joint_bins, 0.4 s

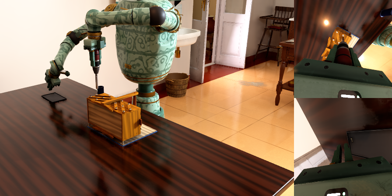R joints 54 42 -78 81 76 -116 85, 462 -397 49, -2 -58 -82, 3 82 -58, 10. L joints 111 34 -104 93 -109 102 -49, 500 166 329, 0 0 -100, -97 -26 0, 35. Torso joints 370. Base. Camera 1432 1478 757, -65 -67 -36, -72 70 1

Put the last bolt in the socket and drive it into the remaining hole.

125 125 127 120 121 137 123 23 124 127 128 128 127 124 131 59 128 128 128 128
